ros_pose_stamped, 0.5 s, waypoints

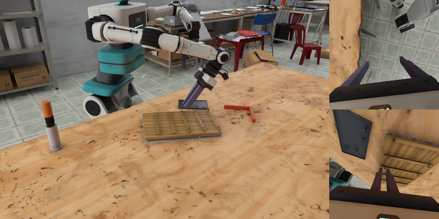R 488 -252 69, -48 -27 -83, 51 -86 -2, 15. L 376 299 62, 0 1 -100, -97 23 0, 116. Base. Camera 751 -1279 580, -30 84 -45, 94 34 0
right_pose: {position: {x: 0.4879, y: -0.2517, z: 0.0687}, orientation: {x: 0.923, y: 0.255, z: -0.281, w: 0.067}}
right_gripper: {position: 0.0150}
left_pose: {position: {x: 0.3757, y: 0.2993, z: 0.0621}, orientation: {x: -0.619, y: 0.785, z: 0.001, w: 0.003}}
left_gripper: {position: 0.1158}
base: {forward: 0.0000, left: 0.0000, turn_left: 0.000}

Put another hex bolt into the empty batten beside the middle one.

right_pose: {position: {x: 0.4958, y: -0.2230, z: 0.0851}, orientation: {x: 0.840, y: 0.506, z: -0.180, w: 0.083}}
right_gripper: {position: 0.0194}
left_pose: {position: {x: 0.3757, y: 0.2992, z: 0.0622}, orientation: {x: -0.619, y: 0.785, z: 0.001, w: 0.003}}
